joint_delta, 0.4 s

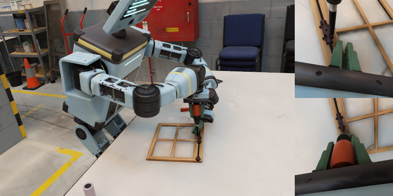R joints 107 20 -87 97 -97 91 155, 479 -42 143, 0 0 -100, -98 -21 0, 38. L joints 96 29 -105 84 -40 37 -89, 458 -6 26, -20 -80 -56, -97 25 -1, 8. Torso joints 419. Base. Camera 775 -1096 755, -41 81 -42, 91 41 -11

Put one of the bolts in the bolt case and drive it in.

R498500498500497498501462 L499496494495497499504501 B500500500
